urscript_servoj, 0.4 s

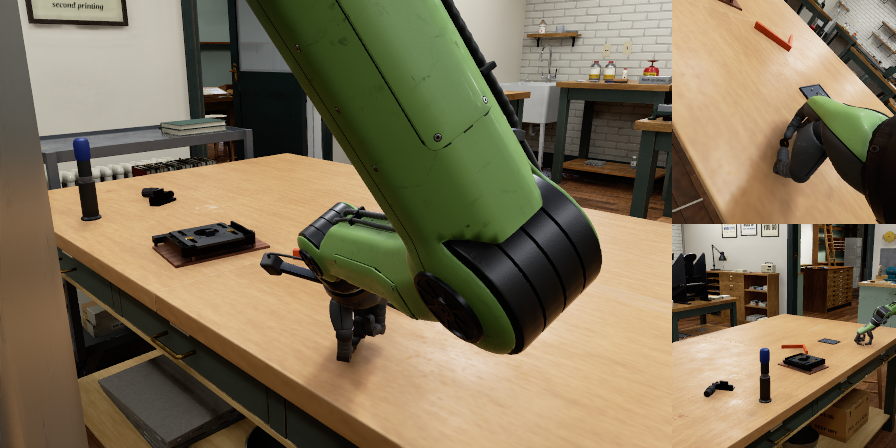R joints -19 31 101 -56 55, 370 -387 -2, 0 0 -100, 79 -62 0, 6, tips 17 31 106, 18 62 107, 7 44 68, -10 41 61. Torso joints 768. Base. Camera -271 -149 389, 91 -30 -29, -32 -95 -1
servoj([-0.3291, 0.5475, 1.7548, -0.9708, 0.9653])
rq_move(238)
set_thumb([0.017, 0.031, 0.106])
set_index([0.018, 0.062, 0.107])
set_middle([0.007, 0.044, 0.068])
set_ring([-0.010, 0.041, 0.061])
set_torso([0.768])
set_base([0.000, 0.000, 0.0000])

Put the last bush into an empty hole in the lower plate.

servoj([-0.3294, 0.5464, 1.7553, -0.9707, 0.9648])
rq_move(246)
set_thumb([0.017, 0.033, 0.106])
set_index([0.018, 0.060, 0.107])
set_middle([0.007, 0.044, 0.069])
set_base([0.000, 0.000, 0.0005])
